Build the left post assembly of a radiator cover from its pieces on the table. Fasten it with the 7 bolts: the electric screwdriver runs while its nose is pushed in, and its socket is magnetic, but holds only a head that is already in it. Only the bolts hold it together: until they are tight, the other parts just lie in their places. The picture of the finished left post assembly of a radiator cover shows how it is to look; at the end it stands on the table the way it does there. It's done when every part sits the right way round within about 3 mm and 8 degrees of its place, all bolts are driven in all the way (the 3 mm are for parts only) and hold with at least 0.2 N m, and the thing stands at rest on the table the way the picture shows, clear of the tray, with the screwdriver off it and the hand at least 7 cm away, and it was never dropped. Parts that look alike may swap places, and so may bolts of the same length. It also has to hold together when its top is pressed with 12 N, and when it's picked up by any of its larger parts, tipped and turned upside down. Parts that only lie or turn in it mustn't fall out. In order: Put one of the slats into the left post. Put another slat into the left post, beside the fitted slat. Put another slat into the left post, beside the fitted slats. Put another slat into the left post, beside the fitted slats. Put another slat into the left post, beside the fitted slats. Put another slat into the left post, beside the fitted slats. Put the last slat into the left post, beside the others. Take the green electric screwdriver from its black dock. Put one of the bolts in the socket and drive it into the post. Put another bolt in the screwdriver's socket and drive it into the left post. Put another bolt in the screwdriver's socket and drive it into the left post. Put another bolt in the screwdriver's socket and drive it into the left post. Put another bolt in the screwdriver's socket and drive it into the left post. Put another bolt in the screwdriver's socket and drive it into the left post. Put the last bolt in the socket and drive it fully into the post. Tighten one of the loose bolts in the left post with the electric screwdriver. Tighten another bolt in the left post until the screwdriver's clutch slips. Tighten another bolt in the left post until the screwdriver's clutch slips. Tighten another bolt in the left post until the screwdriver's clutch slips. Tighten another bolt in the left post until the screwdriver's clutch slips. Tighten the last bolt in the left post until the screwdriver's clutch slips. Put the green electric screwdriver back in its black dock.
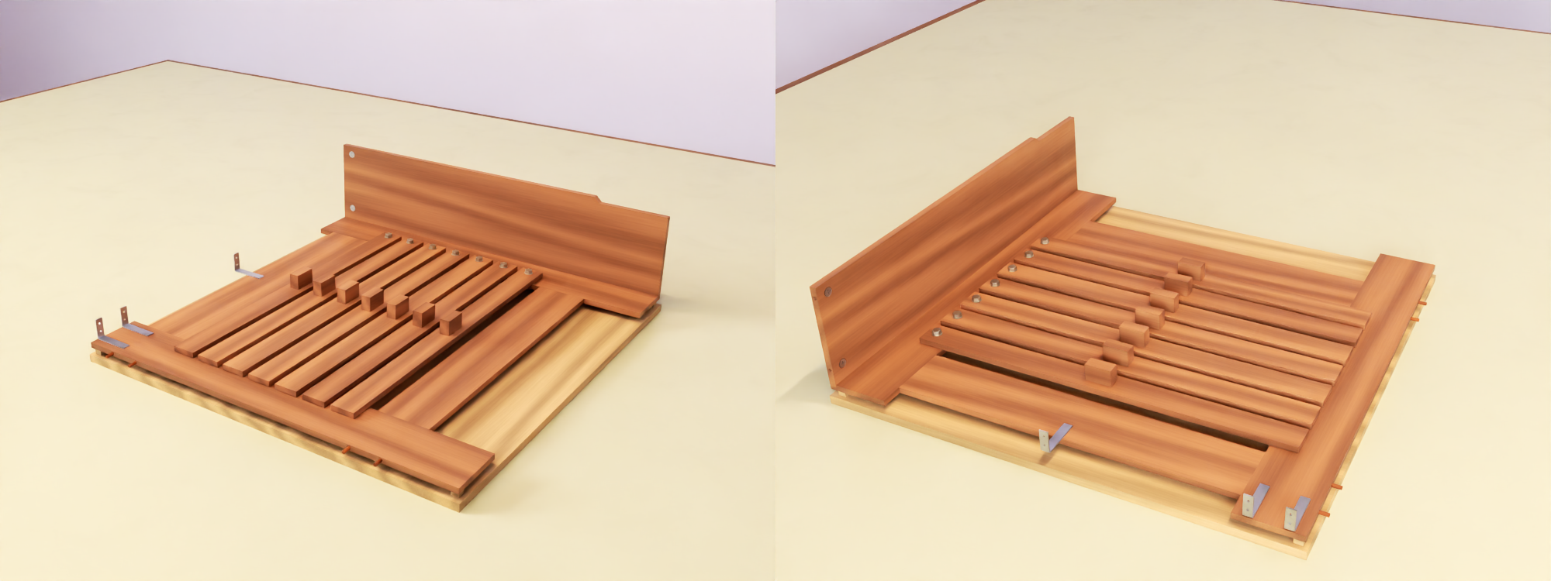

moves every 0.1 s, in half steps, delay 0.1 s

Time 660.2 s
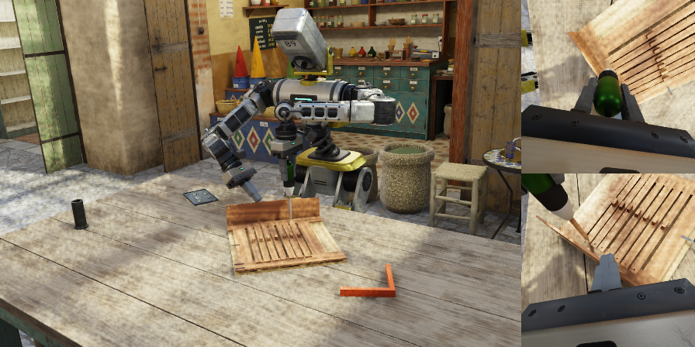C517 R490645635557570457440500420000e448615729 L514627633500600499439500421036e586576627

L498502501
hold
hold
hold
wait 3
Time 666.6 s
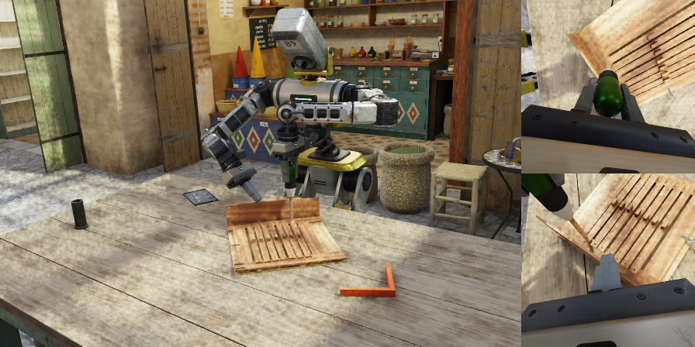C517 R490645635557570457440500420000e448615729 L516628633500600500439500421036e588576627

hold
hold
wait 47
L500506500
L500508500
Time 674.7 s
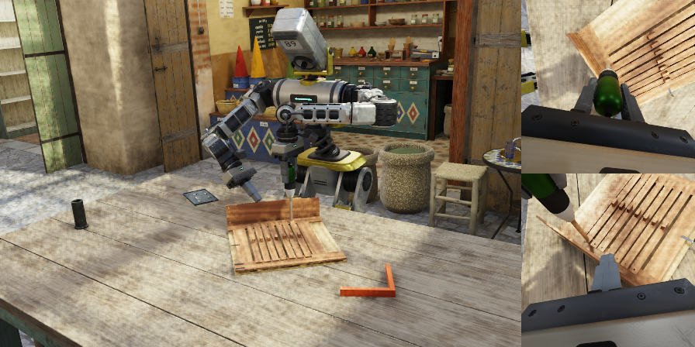C517 R490645635557570457440500420000e448615729 L515629633500600499439499421036e587577627

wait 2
L500496500
L499486498
L499474498e498482501
L500468500
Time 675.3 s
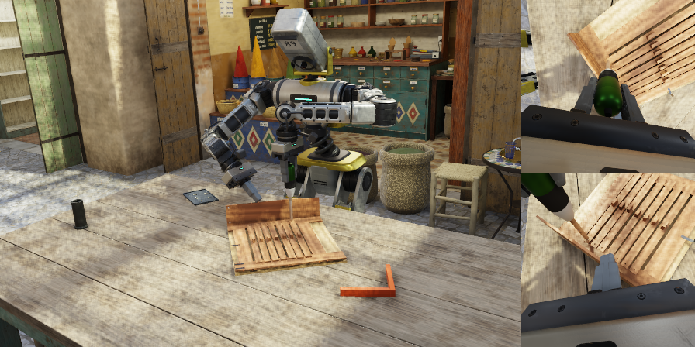C517 R490645635557570457440500420000e448615729 L515626632500600499439500421036e587575627

L500476500
L499488498
hold
hold
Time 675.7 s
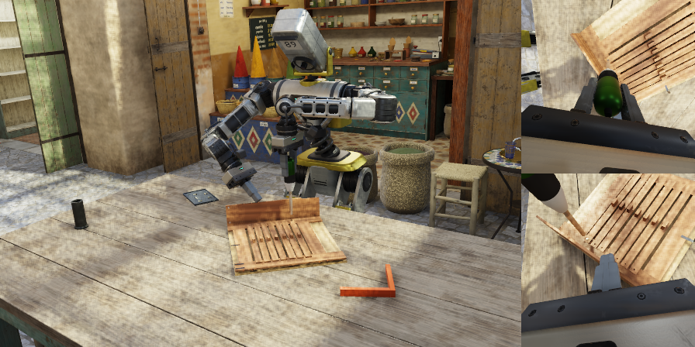C517 R490645635557570457440500420000e448615729 L515623632500600499439500421036e587574627

hold
hold
hold
hold
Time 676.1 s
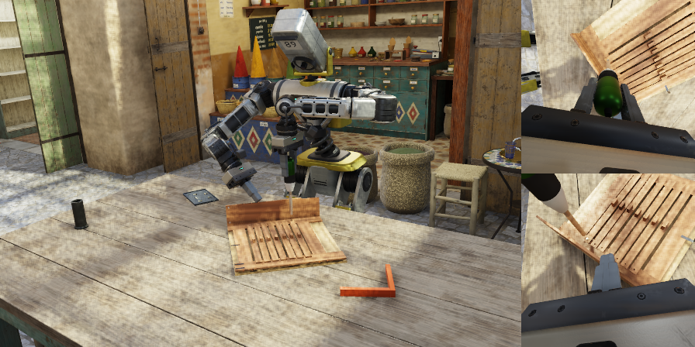C517 R490645635557570457440500420000e448615729 L515623632500600499439500421036e587574627

hold
hold
hold
hold
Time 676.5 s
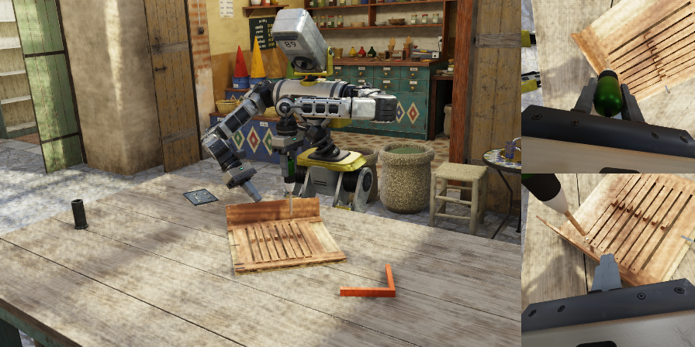C517 R490645635557570457440500420000e448615729 L515623632500600499439500421036e587574627

hold
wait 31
R498492501
R497472502
R485464517502498503500
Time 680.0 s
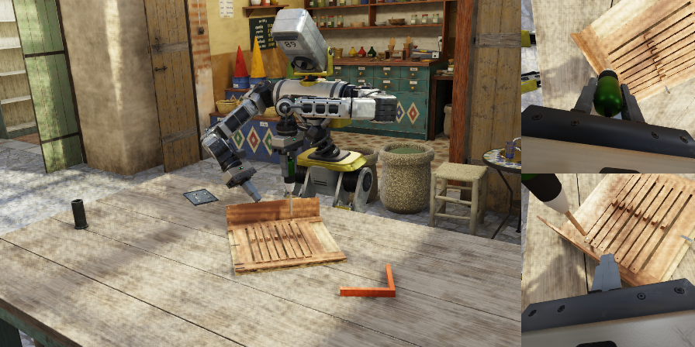C517 R490644635557571458440501420000e447615729 L515623632500600499439500421036e587574627

R463484543508492512500
R444506560511488517514
R437518569512486518507
R437526572513486520508
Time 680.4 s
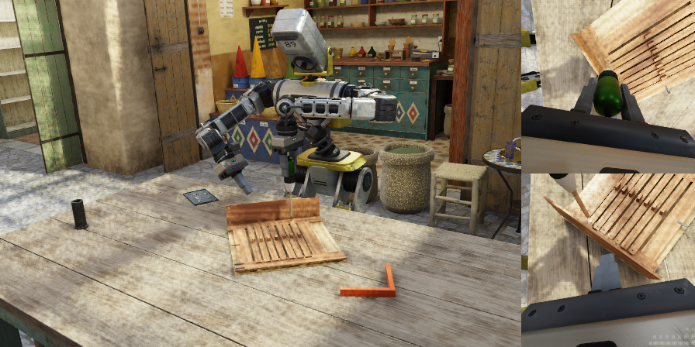C517 R481642645552578465445500416000e442611733 L515623632500600499439500421036e587574627

R435528573514486522500
R434528571514486522500
R433526569511486521500
R434526571511484521504
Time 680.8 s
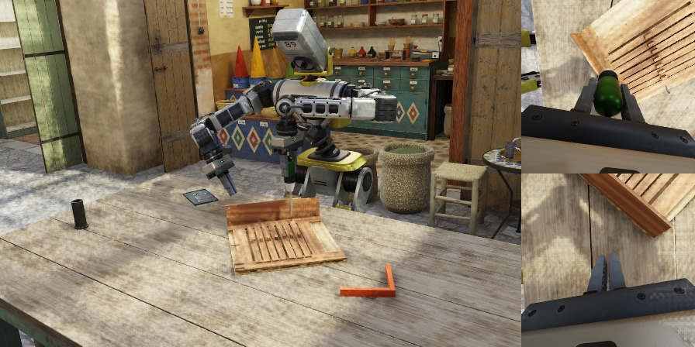C517 R466648661542588478454500411006e436608743 L515623632500600499439500421036e587574627

R433528574511484524500
R435530573511486524500
R432530572510486522500
R431530571510486522503
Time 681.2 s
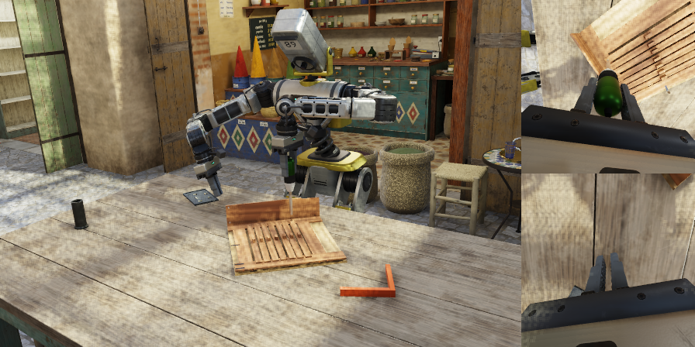C517 R450655679525596490466500406010e431604756 L515623632500600499439500421036e587574627

R433528569508486523500
R438524566507486522500
R443524559506488520500
R452522548505490518500
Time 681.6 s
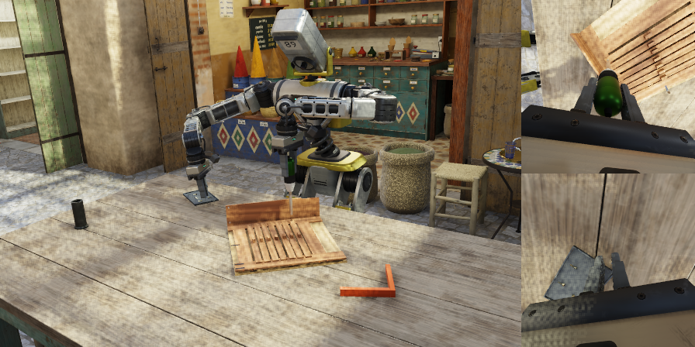C517 R437660692511599497475500403013e429602764 L515623632500600499439500421036e587574627

R461516539504492514500
R469508530502494511506
R478504521503496508500
R487504513500498504496
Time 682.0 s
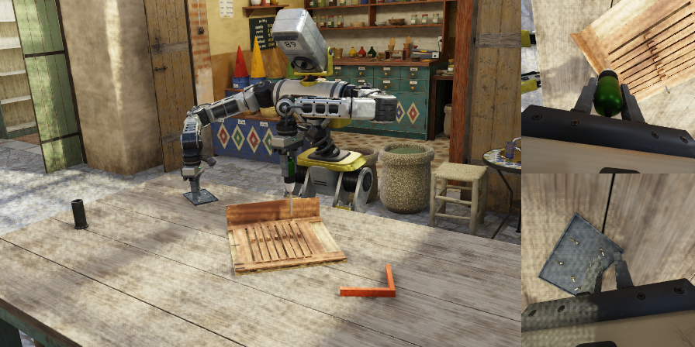C517 R429663699502600499480500402019e429601771 L515623632500600499439500421036e587574627

hold
hold
hold
hold
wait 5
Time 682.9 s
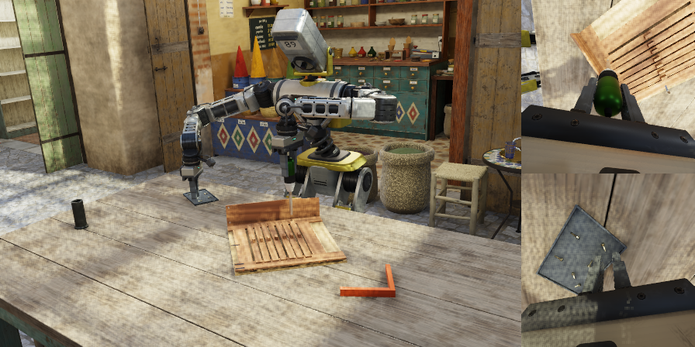C517 R428663701500600499481500402015e429600773 L515623632500600499439500421036e587574627

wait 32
R501500502501500502495
R506506501501498502500
R510518501500496500500
R508524502
R504520502
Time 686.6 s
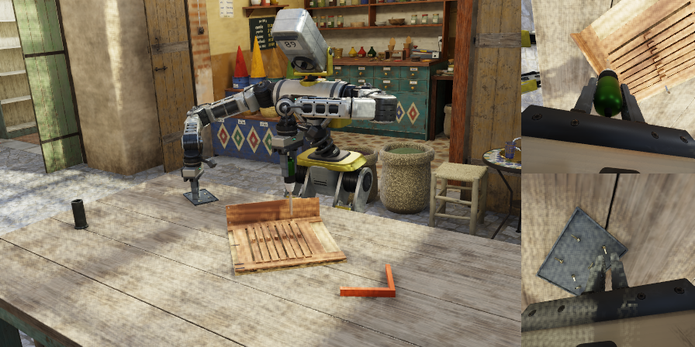C517 R429665701500600500482500402010e429601772 L515623632500600499439500421036e587574627

R500512500
hold
hold
R500502500500500500490
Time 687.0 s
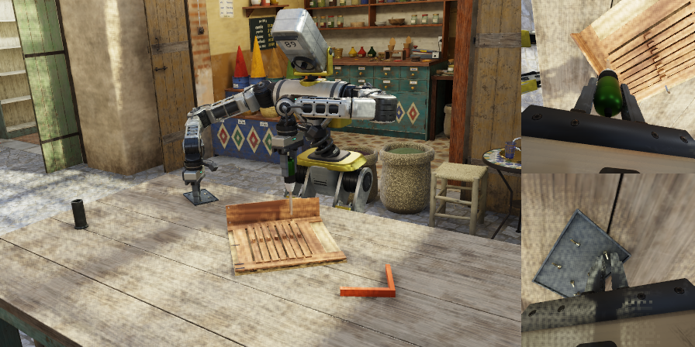C517 R430668701500600500483500402011e429602772 L515623632500600499439500421036e587574627

hold
hold
hold
hold
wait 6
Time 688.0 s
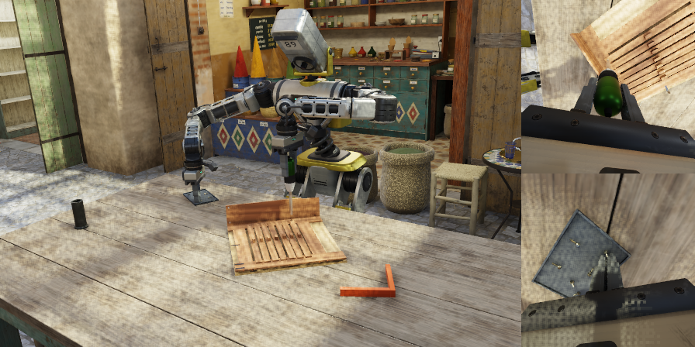C517 R430668701500600500483500402002e429602772 L515623632500600499439500421036e587574627

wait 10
R498490504 L498480501
R498470508501500497500 L497458499
R500464514495510482500 L498434501
R501474523491524460500 L499418503
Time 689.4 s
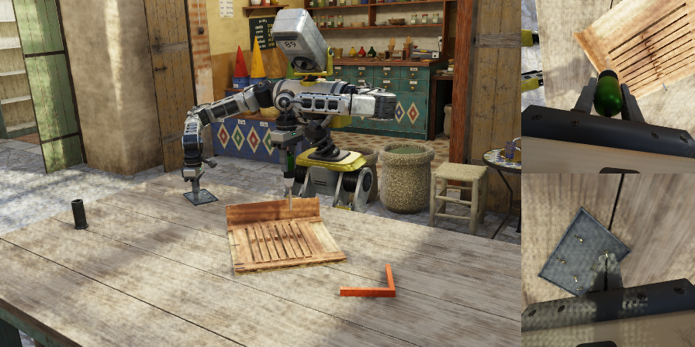C517 R430664702503600499482500402002e429601773 L515617632500600500439500420036e587572627

R500482533486532449500 L481422522503500505500
R499482536482534447500 L455438548508500512500e467470507
R498480534478534448500 L438462566511500514500
R497480533475532450500 L430486572513500516500
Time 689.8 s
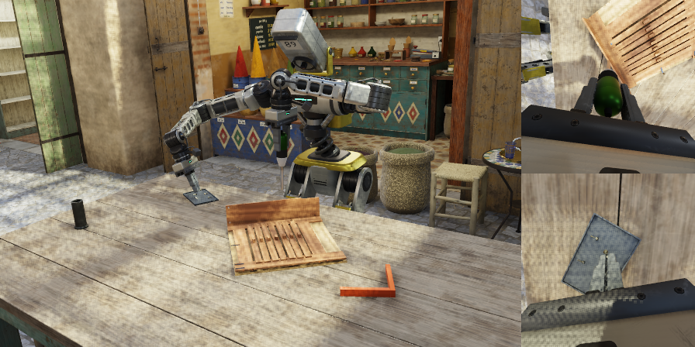C517 R430659710541589480456500410002e431597788 L507602641493600505439500420036e580565629

R497482528475530457500 L426500577514498517500
R496484524477526465500 L425500579514498517500e449504509
R496488517486516478500 L428498580512500518500
L433498577512500518500
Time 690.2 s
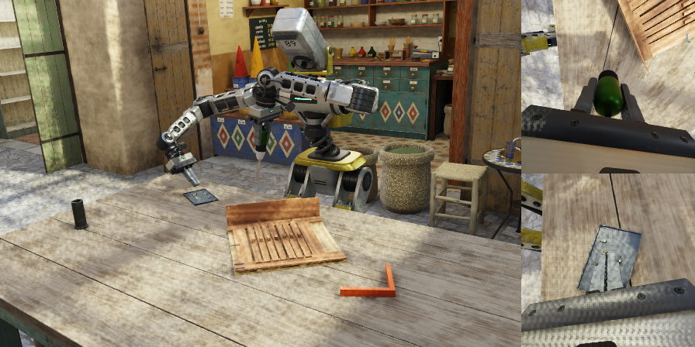C517 R429655715556572459441500420002e433594796 L492602656482598513440500420036e571566630

R502500499499500498500 L432498575514500517500
R502500499 L426494574514500517500e446506520
L424494578514500517500
L424498578512500518500
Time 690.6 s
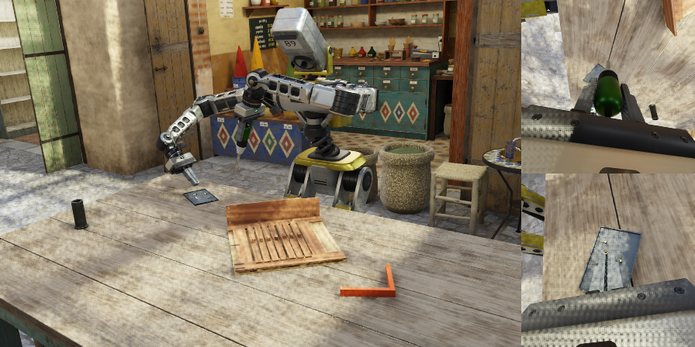C517 R429655715557571457440500420002e433594797 L476601673470593522440500420036e560568634

L427498575512500518500
L432494572514500517500e454510528
L437508565514500517500
L443532556510500515500
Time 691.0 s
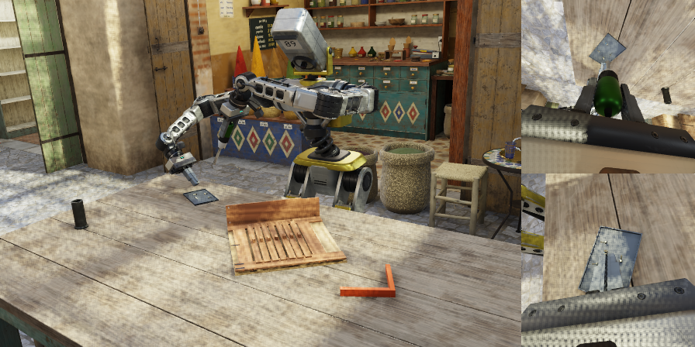C517 R429655715557571458440500420002e433594797 L461601690458585531440500420036e548570640

L460552538507500510500
L476560518
L482558509
L482548512e486518511
